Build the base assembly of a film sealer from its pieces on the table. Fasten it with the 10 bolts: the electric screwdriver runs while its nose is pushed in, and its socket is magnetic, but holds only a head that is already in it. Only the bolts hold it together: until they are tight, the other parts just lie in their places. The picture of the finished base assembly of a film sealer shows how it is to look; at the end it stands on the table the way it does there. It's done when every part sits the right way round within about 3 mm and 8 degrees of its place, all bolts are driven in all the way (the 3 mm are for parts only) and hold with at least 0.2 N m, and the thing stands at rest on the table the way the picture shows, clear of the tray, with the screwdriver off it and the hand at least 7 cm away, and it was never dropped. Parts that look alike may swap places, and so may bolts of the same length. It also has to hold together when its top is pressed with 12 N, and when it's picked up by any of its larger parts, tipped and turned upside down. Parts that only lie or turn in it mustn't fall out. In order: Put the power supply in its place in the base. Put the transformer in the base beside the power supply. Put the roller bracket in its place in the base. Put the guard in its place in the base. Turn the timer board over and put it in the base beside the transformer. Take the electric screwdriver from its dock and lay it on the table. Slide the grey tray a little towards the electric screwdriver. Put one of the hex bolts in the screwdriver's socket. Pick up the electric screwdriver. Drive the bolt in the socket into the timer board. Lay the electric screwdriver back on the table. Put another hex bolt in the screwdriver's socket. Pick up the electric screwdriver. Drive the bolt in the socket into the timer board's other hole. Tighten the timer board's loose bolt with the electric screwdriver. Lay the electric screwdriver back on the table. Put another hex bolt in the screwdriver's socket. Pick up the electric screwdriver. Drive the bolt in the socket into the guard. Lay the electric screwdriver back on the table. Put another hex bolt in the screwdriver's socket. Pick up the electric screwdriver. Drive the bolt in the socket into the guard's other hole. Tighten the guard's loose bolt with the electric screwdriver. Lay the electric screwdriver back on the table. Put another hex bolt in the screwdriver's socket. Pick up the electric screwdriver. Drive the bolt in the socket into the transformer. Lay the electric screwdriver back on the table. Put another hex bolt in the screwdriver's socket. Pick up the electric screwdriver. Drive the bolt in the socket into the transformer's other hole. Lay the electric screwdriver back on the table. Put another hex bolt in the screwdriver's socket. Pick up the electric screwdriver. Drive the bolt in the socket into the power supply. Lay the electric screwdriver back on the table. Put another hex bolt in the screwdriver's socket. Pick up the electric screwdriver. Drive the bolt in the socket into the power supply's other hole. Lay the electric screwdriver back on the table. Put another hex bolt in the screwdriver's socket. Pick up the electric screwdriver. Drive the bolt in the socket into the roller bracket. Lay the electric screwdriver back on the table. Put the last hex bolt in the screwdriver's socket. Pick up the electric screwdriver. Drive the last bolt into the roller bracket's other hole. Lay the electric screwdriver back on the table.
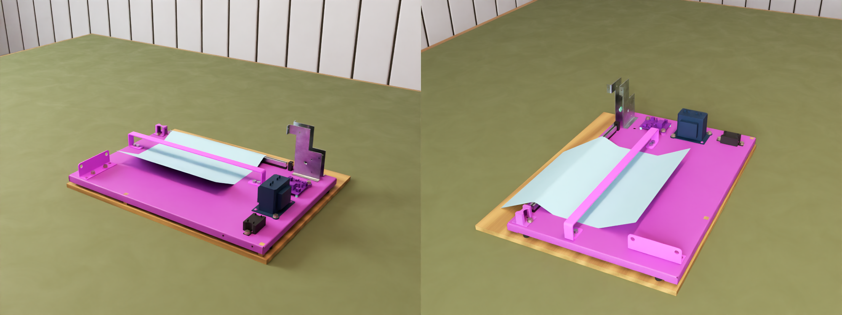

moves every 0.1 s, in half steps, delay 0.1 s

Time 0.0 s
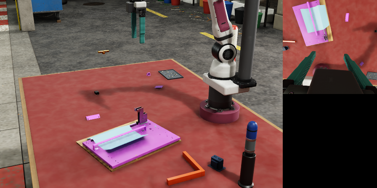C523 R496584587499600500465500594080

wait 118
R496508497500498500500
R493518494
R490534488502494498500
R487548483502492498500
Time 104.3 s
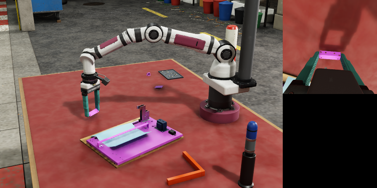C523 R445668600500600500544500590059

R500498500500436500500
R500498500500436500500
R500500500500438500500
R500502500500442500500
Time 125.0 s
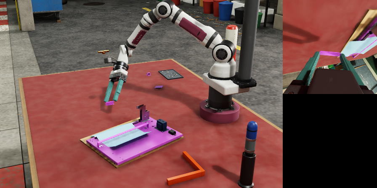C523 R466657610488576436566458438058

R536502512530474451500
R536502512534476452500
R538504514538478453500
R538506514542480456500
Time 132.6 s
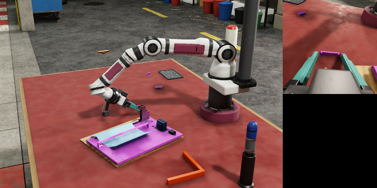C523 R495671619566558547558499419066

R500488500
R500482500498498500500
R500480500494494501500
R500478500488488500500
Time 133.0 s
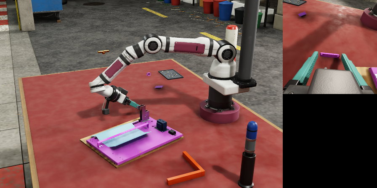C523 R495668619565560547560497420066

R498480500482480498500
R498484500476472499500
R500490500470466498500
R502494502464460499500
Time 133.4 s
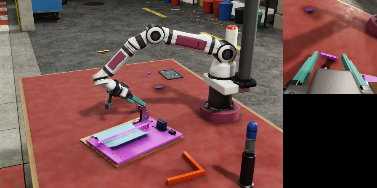C523 R495665619556567548574484435066

R502498502461456500495
R500500500463456503500
R500500500462456504493
R500498500462456504500
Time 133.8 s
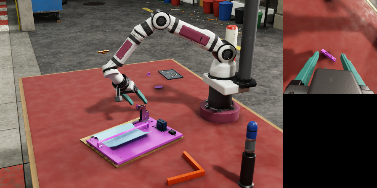C523 R495665619540581543591472469057

R500498500464454507496
R500498500465454509500
R502498500467454510496
R502498498467454512500
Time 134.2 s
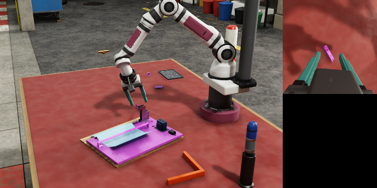C523 R495664619521592532596475508049

R500500498469454514496
R498500500472454515500
R500500500477458514500
R500500498479464512500
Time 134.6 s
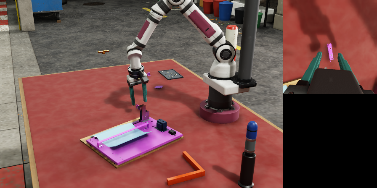C523 R495664619503599516589490544045

R500502498484472509500
R500500500491482506500
R500500502495490505503
hold
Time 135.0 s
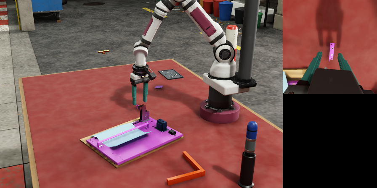C523 R495664619495600508582499557047

R500500500500498500497
hold
hold
hold
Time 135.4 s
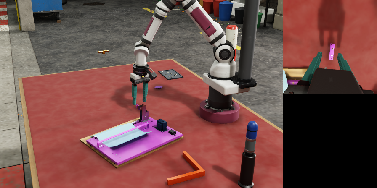C523 R495664619495600508582499558044

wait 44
R500502500
R500504500
R500510500
R502516500
R502520500
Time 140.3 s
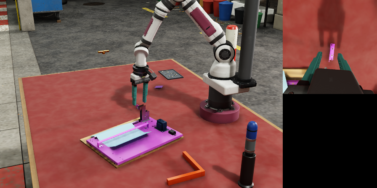C523 R495666619495600508581499558044

R502522500
R500520500498500500475
R500516500
R500512502500500500477
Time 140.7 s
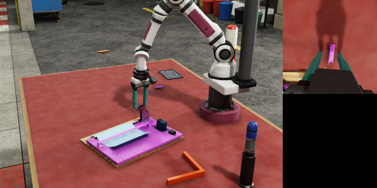C523 R496670619496600507581499558032

R500510502
R500506500
hold
hold
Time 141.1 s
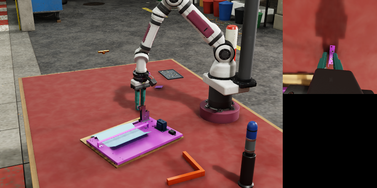C523 R496672619496600507582499558016

R498500500500500500484
hold
R500500500
hold
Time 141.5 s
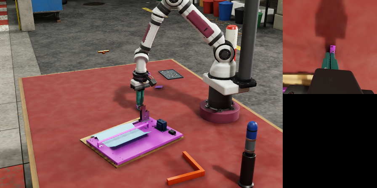C523 R496672619496600507582499558000

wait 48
R500494500
R500488500
R495482493
R491476486
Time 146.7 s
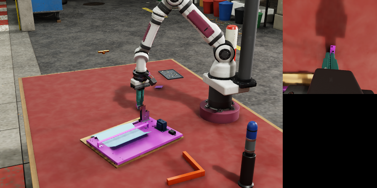C523 R495670619496600507582499558000

R481470474
R471468463
R460470447500498500500
R453472433
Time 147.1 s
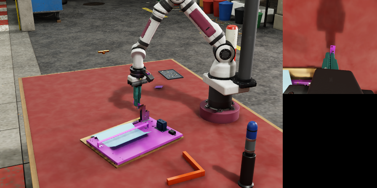C523 R491664613496600508582499558000

R453476421
R456478415498498502500
R459480414498496502500
R461480412
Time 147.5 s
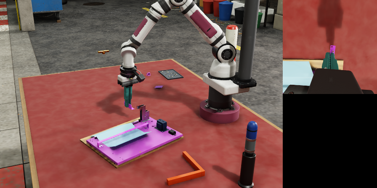C523 R481658596495600508581499559000

R462484408
R465488403498498500500
R471488402
R477488401498498502500
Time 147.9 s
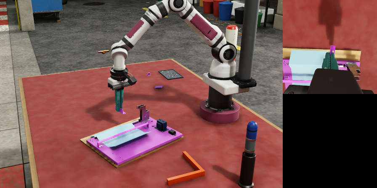C523 R473654574496600508580498561000

R485490397498498502500
R491492394
R498494393498498502500
R501494396498496502500
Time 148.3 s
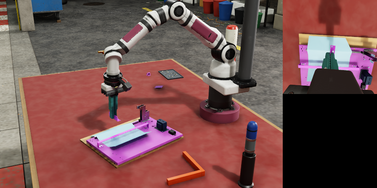C523 R471653554496600508579499561000

R505494399
R508496400
R510498402
R513502407498498500500
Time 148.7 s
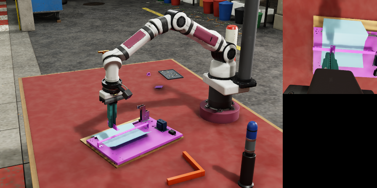C523 R472651533495600508578499563000

R515506419
R515512429
R511522449498498502500
R506530469
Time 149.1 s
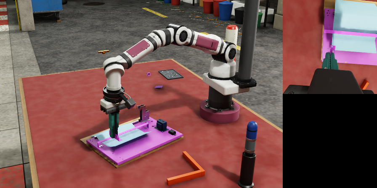C523 R476652517496600508577499563000

R503532484
R501534496
R502530500
R502526500
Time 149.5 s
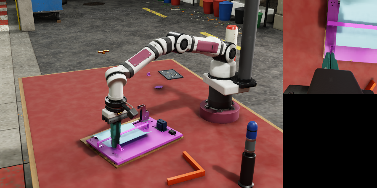C523 R476660514495600507577499564000

R500520498
R498512500
R498504500
hold
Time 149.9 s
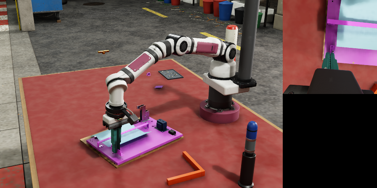C523 R476663514495600507577500564000

R500500500
hold
R500500500
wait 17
R500504500
R500506500
R500510500
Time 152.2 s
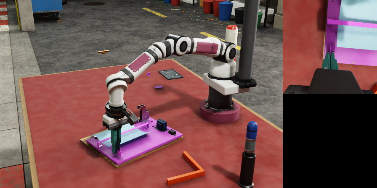C523 R476664514495600507577500564000

R500514502
R500512500
R500508500
hold
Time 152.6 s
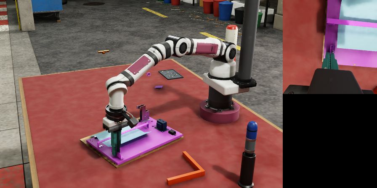C523 R476666514495600507577500564000

hold
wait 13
R500500498
R502500498
hold
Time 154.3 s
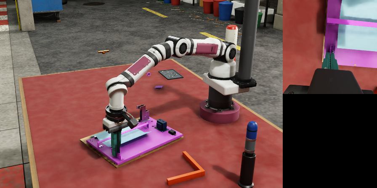C523 R477666514495600507577500564000

R500500500
hold
hold
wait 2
R498500500
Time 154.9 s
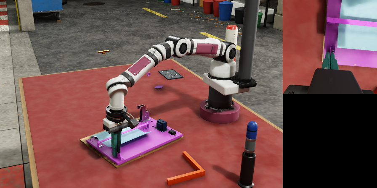C523 R477666514495600507577500564000

hold
R498500500
hold
hold
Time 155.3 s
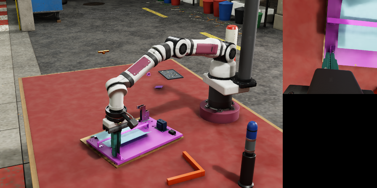C523 R476666514495600507577500564000

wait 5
R500502498
R500504498
R500504500
hold
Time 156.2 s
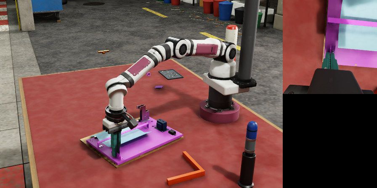C523 R476666514495600507577500564000

R500506498
hold
R500504498498500500500
hold
hold
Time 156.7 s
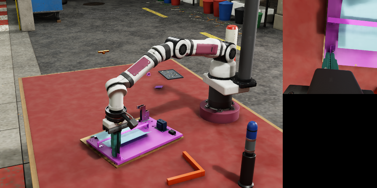C523 R476666513495600506577500564000

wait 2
R500504500
hold
R502504500
R502504502
hold
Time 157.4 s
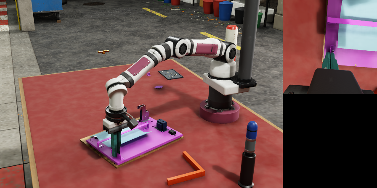C523 R476667514495600506577500564000

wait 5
R500502500500500500514
R500502500500500500509
hold
hold
hold
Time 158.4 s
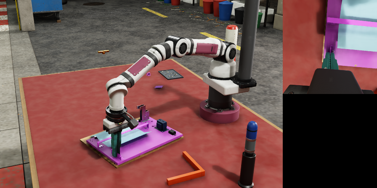C523 R477667514495600506577500564001

hold
R500498500
R500494500
R500488500
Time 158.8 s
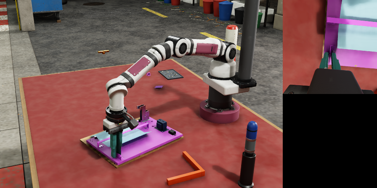C523 R477667514495600506577500564009

R500480500
R500474500
R500478500
R500484498
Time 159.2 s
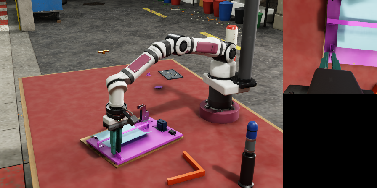C523 R477662514495600506577500564009

hold
R500498500
hold
hold
hold
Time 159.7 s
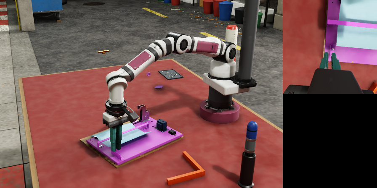C523 R477661514495600506577500564009

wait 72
R500500500500500500503
R499496506
R497490514500500500505
R492482527
R490476541502500500504
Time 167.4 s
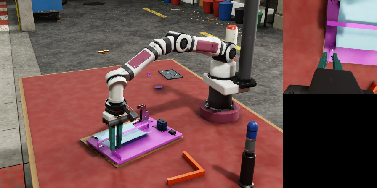C523 R476660516495600506577500564015

R484470556
R480464569502500498504
R477462583
R477464591502498500504
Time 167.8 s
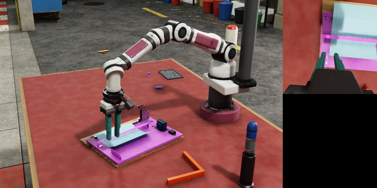C523 R472653528495600506577500564023

R476466597
R477470601502498500504
R481472602
R487474603504498501504
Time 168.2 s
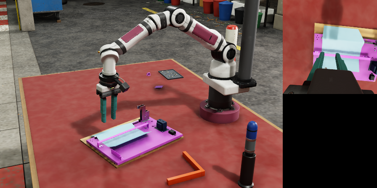C523 R467646549494600506576501565031

R489476602
R490478600502500498504
R492480600502500498500
R493482603504498501504
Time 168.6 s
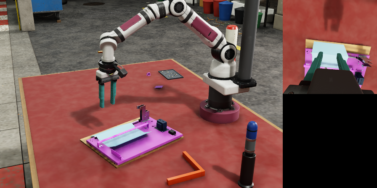C523 R465641570493600507576501566039

R496484607
R500486610504498501504
R502490611
R502492609502500500504
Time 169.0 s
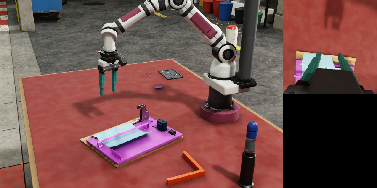C523 R464638593492599508574501567047

R502494607502500498500
R503492603504498499504
R507492604504498501500
R511494606504500501504
